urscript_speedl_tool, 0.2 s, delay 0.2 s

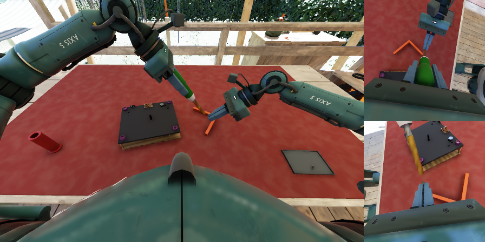R 115 346 311, -71 71 0, 2 2 100, 2. L 3 215 314, 58 81 0, 6 -5 -100, 34. Base. Head 0 50. Camera 476, 0 77 64, 100 0 0

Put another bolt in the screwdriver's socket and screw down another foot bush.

speedl(in_tool([0.001, 0.003, -0.003, 0.00, -0.01, 0.03]), a=5) # right
rq_move(255) # right
speedl(in_tool([0.000, 0.000, 0.000, 0.00, 0.00, 0.00]), a=5) # left
rq_move(253) # left
set_base([0.000, 0.000, 0.00])
set_head([0.00, 0.00])
